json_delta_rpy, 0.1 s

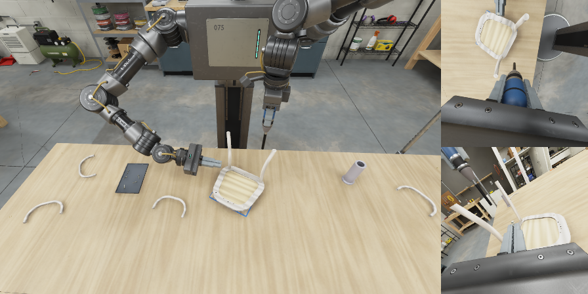R 451 -57 114, 9 99 -14, 96 -12 -26, 2. L 398 106 296, 0 0 -100, -98 19 1, 35. Base. Camera 910 -15 713, -67 -5 -74, -5 100 -2

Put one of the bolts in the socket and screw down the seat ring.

{"right": {"position": {"x": 1.4, "y": 16.3, "z": 2.4}, "rotation": {"roll": 3.4, "pitch": -4.5, "yaw": 0.2}, "grip": 0.00}, "left": {"position": {"x": 13.3, "y": -18.9, "z": -0.3}, "rotation": {"roll": -0.2, "pitch": 0.0, "yaw": -1.5}, "grip": 0.00}}
